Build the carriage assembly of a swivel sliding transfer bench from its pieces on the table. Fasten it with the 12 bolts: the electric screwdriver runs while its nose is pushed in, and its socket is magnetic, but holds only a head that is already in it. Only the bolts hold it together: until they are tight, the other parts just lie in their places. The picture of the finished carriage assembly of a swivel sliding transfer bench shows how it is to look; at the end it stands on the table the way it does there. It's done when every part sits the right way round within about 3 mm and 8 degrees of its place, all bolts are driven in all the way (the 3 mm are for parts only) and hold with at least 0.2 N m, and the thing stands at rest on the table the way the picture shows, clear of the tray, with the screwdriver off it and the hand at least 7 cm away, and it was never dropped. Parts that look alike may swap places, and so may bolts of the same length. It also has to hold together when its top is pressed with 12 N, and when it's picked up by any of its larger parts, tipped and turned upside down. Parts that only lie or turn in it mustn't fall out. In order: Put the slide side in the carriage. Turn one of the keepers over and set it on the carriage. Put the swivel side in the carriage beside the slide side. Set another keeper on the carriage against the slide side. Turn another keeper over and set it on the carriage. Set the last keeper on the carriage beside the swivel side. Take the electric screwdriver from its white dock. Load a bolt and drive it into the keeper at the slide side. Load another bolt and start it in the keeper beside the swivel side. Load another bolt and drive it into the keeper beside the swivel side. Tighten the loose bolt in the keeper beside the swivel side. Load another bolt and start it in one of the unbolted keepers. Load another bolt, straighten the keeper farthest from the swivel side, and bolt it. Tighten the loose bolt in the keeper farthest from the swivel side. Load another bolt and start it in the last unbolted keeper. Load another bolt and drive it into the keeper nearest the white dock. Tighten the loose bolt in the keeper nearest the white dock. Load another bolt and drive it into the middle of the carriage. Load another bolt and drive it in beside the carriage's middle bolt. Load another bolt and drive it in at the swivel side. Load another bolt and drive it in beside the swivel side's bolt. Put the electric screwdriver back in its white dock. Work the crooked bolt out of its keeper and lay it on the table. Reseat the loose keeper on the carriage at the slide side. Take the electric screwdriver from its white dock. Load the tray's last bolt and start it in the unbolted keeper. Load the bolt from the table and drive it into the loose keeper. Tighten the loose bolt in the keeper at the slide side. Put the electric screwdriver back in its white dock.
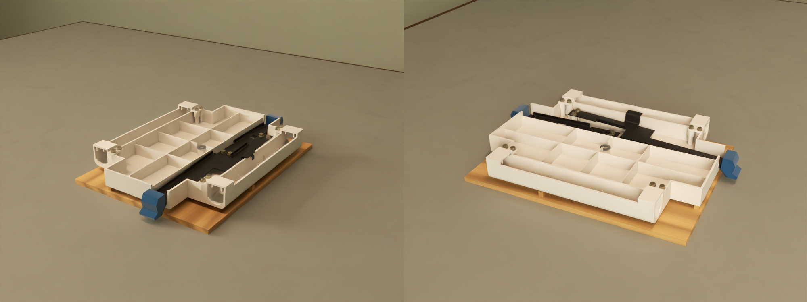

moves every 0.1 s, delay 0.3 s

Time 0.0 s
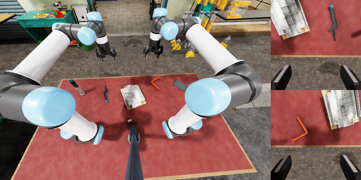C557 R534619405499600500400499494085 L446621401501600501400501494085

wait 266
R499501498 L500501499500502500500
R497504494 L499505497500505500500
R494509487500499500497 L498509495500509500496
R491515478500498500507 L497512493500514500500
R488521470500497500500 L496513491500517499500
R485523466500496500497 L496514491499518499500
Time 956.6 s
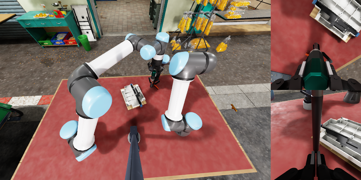C557 R541689385460546421411500545002 L539641382499600497411501546033

L499500500500482500500
L500500500500482500500
L500500500500483500500
L500500500500482500500
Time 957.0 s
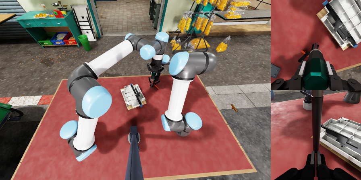C557 R541689385460546421411500545002 L539641382500600496403501523033

L500500500500484500500
L500500500500490500500
hold
hold
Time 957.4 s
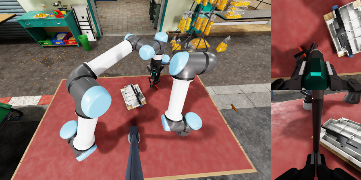C557 R541689385460546421411500545001 L539641382501600496400501496033

L500500500
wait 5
L500499500
R500500500500500500514
R500500500500500500506
hold
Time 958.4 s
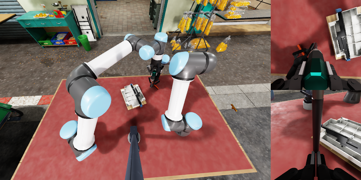C557 R541689385460546421411500545001 L539641382501600496400501491033

hold
L499496500
L499491498
R501500502 L497488493
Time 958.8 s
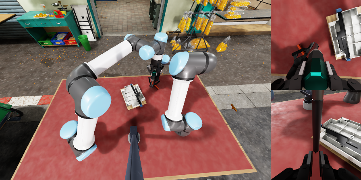C557 R541689385460546421411500545012 L539641382501600496400501491033

R503500506 L494488486
R503501507 L493490486
L496494493
R500500501
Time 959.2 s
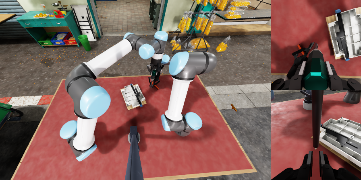C557 R541689385460546421411500545012 L538638380502600496400501491033

L500499500
hold
hold
hold
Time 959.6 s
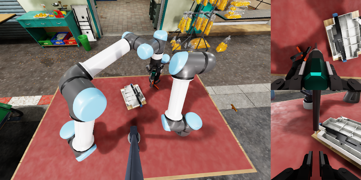C557 R542689387460546421411500545012 L536636377501600496400501491033

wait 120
R503500505 L495499502500501500500
R505500510500500500504 L488499504500503500500
R500499508504497501500 L476500509500506500500
R492499501509493502497 L465502513500508500500
R485499493512491503500 L457503516500510500500
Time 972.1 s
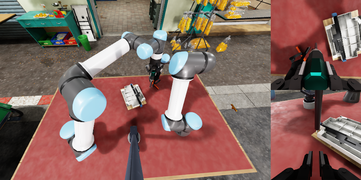C557 R543689389460546421411500545017 L534636378501600496400501493033

R481499485513490503500 L453503517500511500500
R479500482514490503500 L452502518500511500500
R478500482515490503500 L453501518501511500500
R479500483514490502500 L454502517501512501500
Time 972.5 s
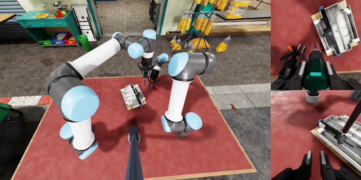C557 R537689387467557424406490533014 L516638385501600496400502507033

R479499483514489503503 L452502517500512501500
R479499484514489503500 L452503517500511501500
R478498484514489502500 L452503517500511500500
R478498484513489502500 L455502516500511500500
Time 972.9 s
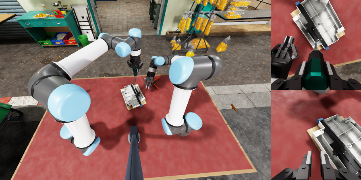C557 R527689378477572435403479511017 L492640394501600497404502527033

R478499483513488502500 L457502515500510501500
R478500483513488501500 L468501511500507501500
R478500483513488501503 L480500507500504501500
R478499483512488501500 L490499504501502501500
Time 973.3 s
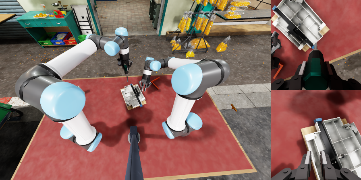C557 R518688372485582445403477492017 L475641401500600497409502541033

R478498482512487500500
R478498482512486499500 L500499500500500500500
R478498483511486499500
R478499483510487499500
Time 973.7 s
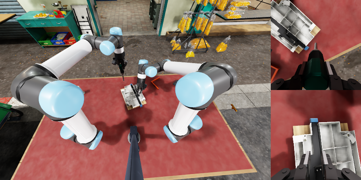C557 R508688364494591459407480469020 L469641403500600498410501545033

R478499483511486498503
R479499484511486498500
R478499483510486498500
R478500483510486497500
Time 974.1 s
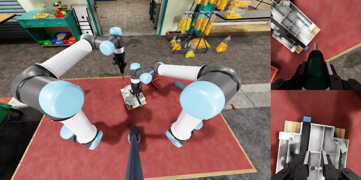C557 R497688355505597477417491445023 L469642403500600497410501544033

R478500483510486497503
R478500484510486498500
R480502484510486498500
R487513489507490498500
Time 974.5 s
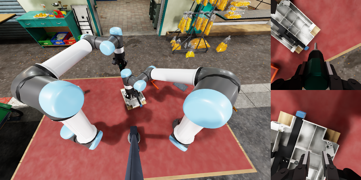C557 R489688349512599491429502430026 L469642403500600497410501544033

R494524493504494499500
R500525498502497500500
R502518500
R502510500
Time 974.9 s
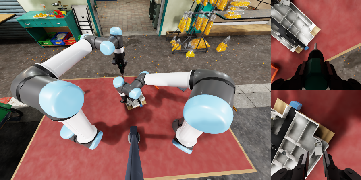C557 R483693344516599504441513420026 L469642403500600497410501544033

hold
hold
R500500500
hold
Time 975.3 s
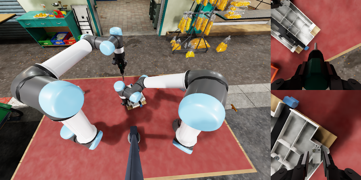C557 R483698344515599505442513420026 L469642403500600497410501544033

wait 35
R500500500500500500503
R500502500500500499503
R500505500500501499495
R500506500
R501505500
R501505500
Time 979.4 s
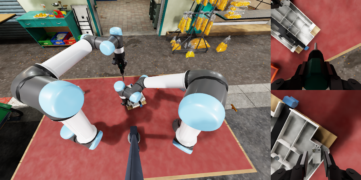C557 R483699344516599505442513420029 L469642403500600497410501544033

R501505500
R501504500
R501503500
R500503500
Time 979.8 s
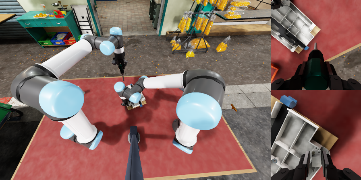C557 R484701344516599505441513420022 L469642403500600497410501544033

R500502500
hold
hold
hold
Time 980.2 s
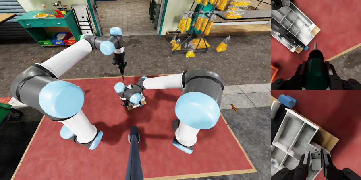C557 R484703344516599505441513420022 L469642403500600497410501544033

hold
R500500500500500500478
hold
hold
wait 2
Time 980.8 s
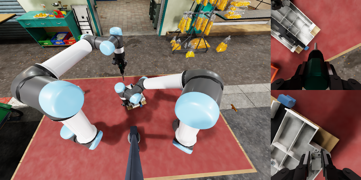C557 R484702344516599505441513420017 L469642403500600497410501544033

hold
hold
hold
hold
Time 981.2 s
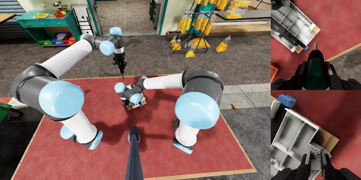C557 R484702344516599505441513420017 L469642403500600497410501544033

hold
hold
hold
hold
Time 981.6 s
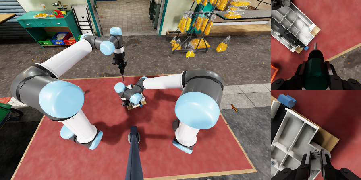C557 R484702344516599505441513420017 L469642403500600497410501544033

hold
hold
hold
hold
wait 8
